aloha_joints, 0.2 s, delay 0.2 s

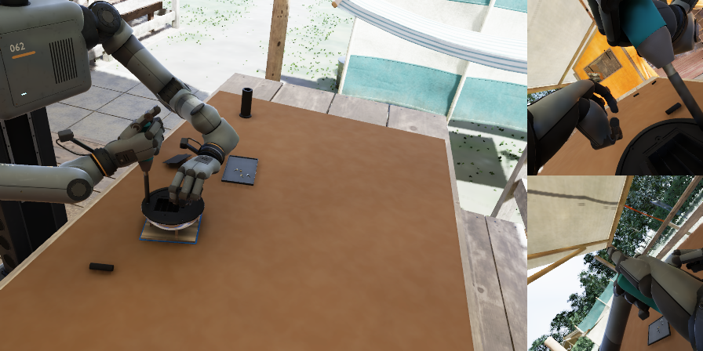R joints 45 68 -65 111 -131 -37 -65, 457 11 1033, -26 92 29, 96 21 17, 0, tips 71 94 78, 24 40 87, 6 34 79, -12 30 73. L joints 34 28 -31 95 95 -46 -46, 588 -61 879, 10 -64 -76, -23 73 -64, 0, tips 17 -34 107, 25 -59 109, 6 -44 75, -13 -40 67. Torso joints 582. Base. Camera 1068 -659 1478, -36 76 -55, 87 49 10
[0.588, 0.496, -0.535, 1.661, 1.660, -0.807, -0.806, 0.01, 0.017, -0.034, 0.107, 0.025, -0.059, 0.109, 0.006, -0.044, 0.075, -0.013, -0.040, 0.067, 0.786, 1.183, -1.129, 1.940, -2.281, -0.641, -1.140, 0.00, 0.071, 0.094, 0.078, 0.024, 0.040, 0.087, 0.006, 0.034, 0.079, -0.012, 0.030, 0.073, 0.582, 0.000, 0.000, 0.000]

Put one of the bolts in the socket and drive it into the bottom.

[0.587, 0.497, -0.535, 1.662, 1.661, -0.806, -0.807, 0.01, 0.017, -0.033, 0.107, 0.025, -0.059, 0.109, 0.006, -0.044, 0.075, -0.013, -0.040, 0.066, 0.795, 1.199, -1.115, 1.959, -2.264, -0.625, -1.132, 0.00, 0.067, 0.095, 0.079, 0.024, 0.040, 0.079, 0.006, 0.035, 0.072, -0.012, 0.030, 0.068, 0.582, 0.000, 0.000, 0.000]
